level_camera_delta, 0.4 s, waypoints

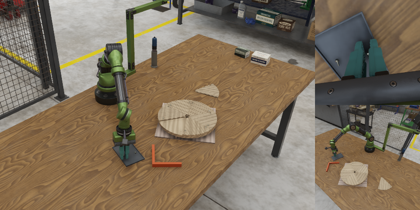R -137 1061 1127, -3 99 -12, -95 -7 -30, 12. Camera 1079, 1 57 82, 100 -2 0

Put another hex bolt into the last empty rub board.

R501501500500500500497
